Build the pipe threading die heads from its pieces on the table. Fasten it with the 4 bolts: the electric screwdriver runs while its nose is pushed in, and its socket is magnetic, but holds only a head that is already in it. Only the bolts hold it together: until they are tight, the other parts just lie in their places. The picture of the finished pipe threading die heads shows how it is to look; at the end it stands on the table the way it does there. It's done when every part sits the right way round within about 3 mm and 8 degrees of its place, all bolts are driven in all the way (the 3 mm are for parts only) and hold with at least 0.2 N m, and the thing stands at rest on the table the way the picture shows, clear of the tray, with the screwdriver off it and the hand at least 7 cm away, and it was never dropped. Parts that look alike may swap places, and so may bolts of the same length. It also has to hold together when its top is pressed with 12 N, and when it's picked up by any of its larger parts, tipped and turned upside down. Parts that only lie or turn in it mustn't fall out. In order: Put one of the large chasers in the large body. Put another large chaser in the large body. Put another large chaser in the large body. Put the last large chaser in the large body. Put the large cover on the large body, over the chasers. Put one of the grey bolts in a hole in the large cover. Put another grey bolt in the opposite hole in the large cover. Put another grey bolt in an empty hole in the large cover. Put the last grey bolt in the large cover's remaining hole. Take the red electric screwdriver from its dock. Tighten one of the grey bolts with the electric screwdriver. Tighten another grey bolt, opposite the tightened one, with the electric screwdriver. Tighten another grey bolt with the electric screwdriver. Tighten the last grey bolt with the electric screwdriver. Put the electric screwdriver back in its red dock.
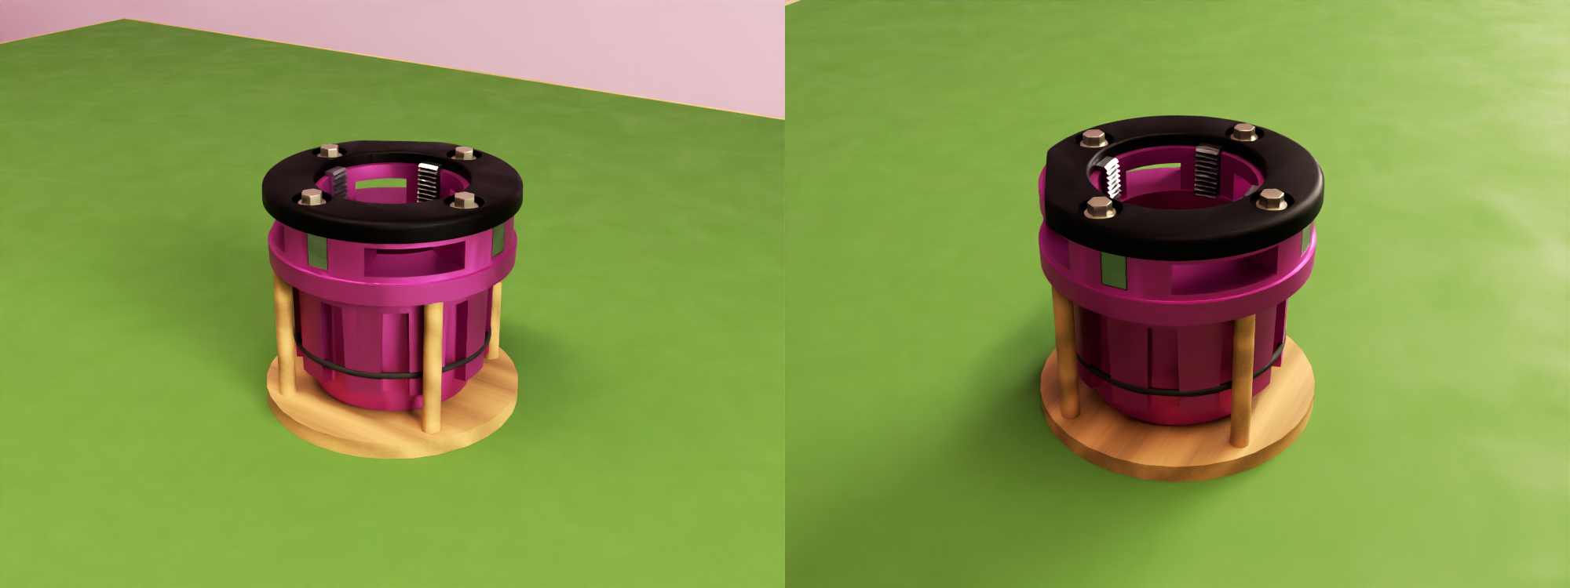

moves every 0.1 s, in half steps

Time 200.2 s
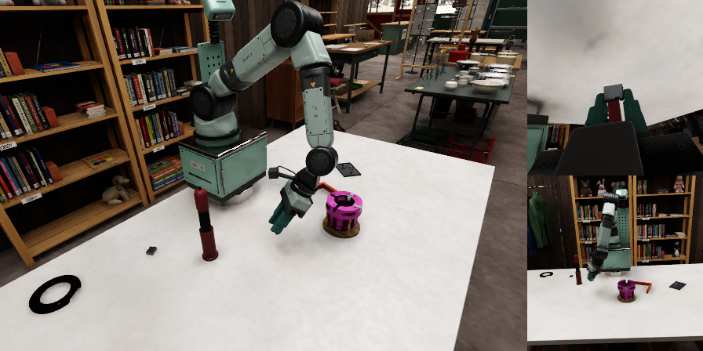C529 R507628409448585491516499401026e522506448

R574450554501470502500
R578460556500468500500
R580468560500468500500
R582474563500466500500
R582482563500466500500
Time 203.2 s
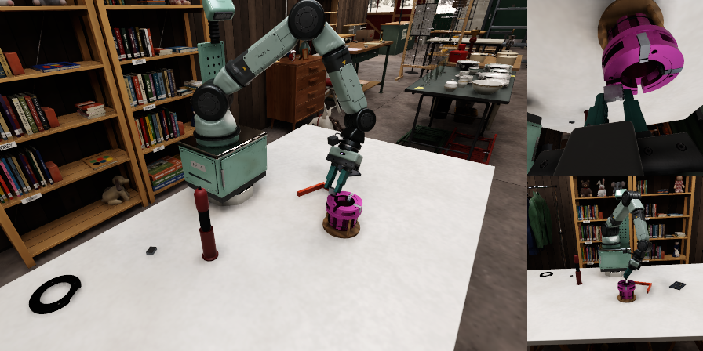C529 R553624444464585461573500432026e532505479

R503506501
R503504501
R500504500
R500506500
R500510500
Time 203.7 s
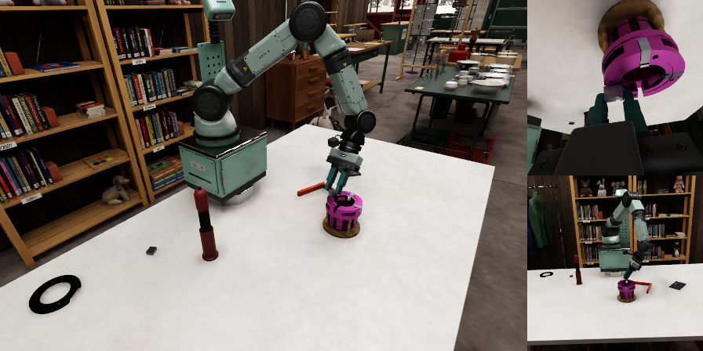C529 R553625444464585461573500432026e533506479

R500512500
R500512500
R500510500
R500510500
R500512500e507508507
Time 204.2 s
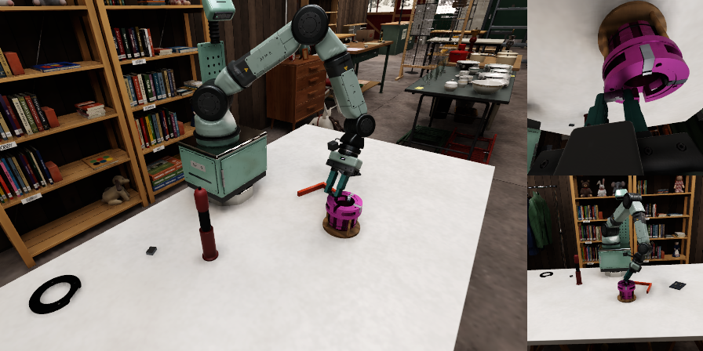C529 R553628444463585461573500432026e534508479

R500512500
R502510499
R503506498
R502506499
R502506499
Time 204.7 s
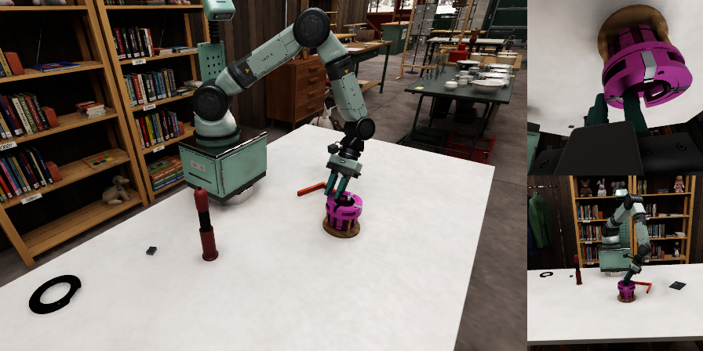C529 R553630444463585461573500431026e536510480

R502510499
R502512499
R500500500
R502500499
hold
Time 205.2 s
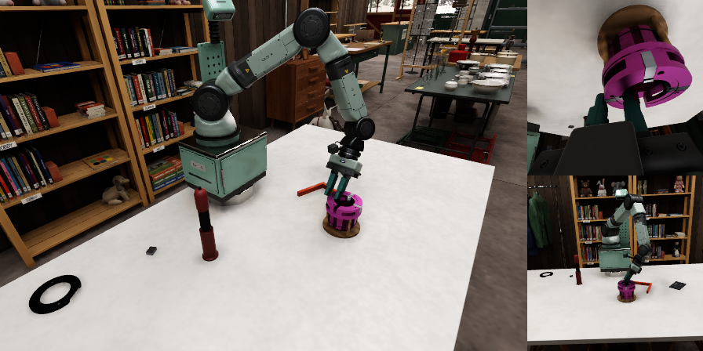C529 R553630444463584461573500432026e536510480

hold
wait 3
R502500499500500500515
R500500500500500500507
hold
hold
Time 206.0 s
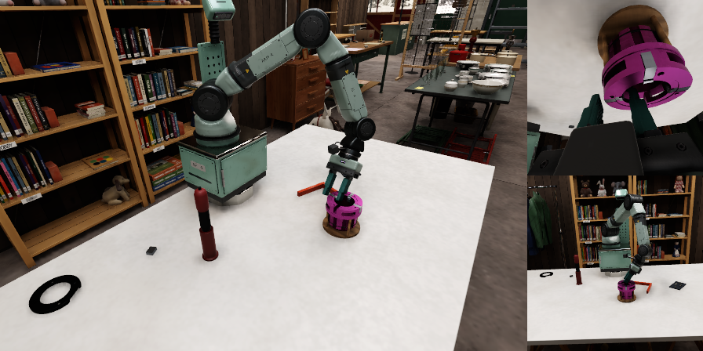C529 R553630444463585461573500431033e536510480

hold
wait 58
R500498500
R498494501
R498484501500500500508
R500468500
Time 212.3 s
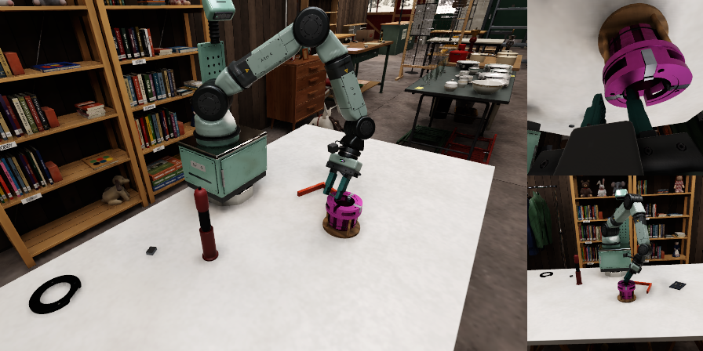C529 R553629444463585461573500432033e535509480

R496456486503502498500
R481450453509510496500
R463454422514518496500
R452462405516522495500
R442474402516522492500
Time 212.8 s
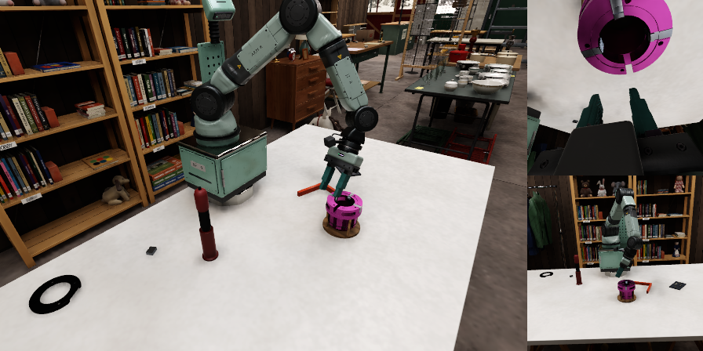C529 R547618431463589472566504425041e525500468

R433480403516522492500
R425484405515522490500
R422488415515522490500
R418492423514520488500
R412494429511520488500
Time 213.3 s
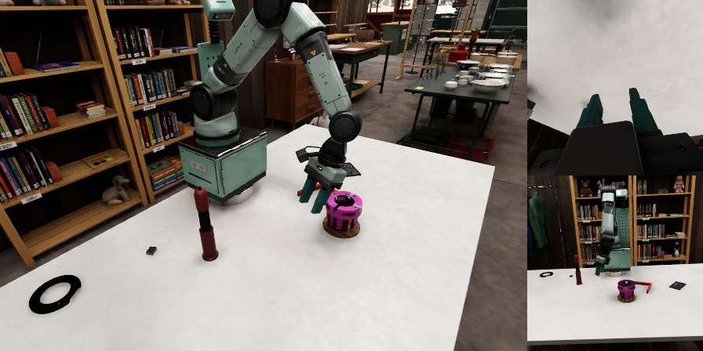C529 R528614408468594492551510414041e510495448

R406496435511520488500
R402498443511520488500
R402498450510518486500
R398500455508518487500
R394502460507520486500
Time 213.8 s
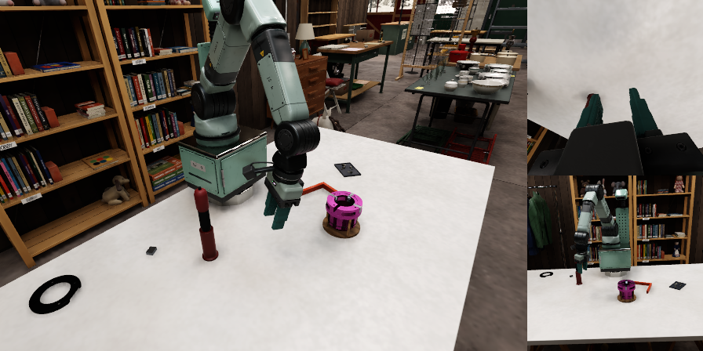C529 R502613393479598505537513408041e491492435

R392504468506520487500
R387506474504520485500
R392508485504518485500
R386510491503518483500
R388512497502518484500
